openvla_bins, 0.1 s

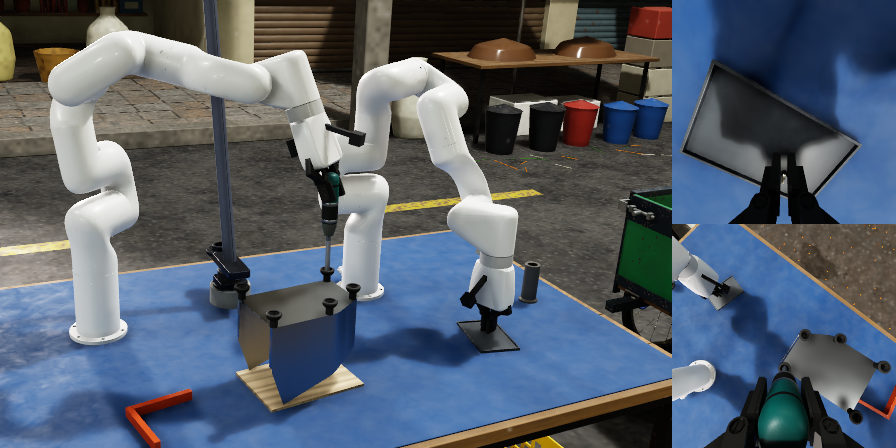R -11 -73 1670, 31 93 17, -42 30 -86, 34. L 360 229 1934, -4 94 34, -69 -27 67, 7. Camera 882, 5 -94 -34

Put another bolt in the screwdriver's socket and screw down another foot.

129 128 128 128 128 128 1 128 127 128 128 128 128 22
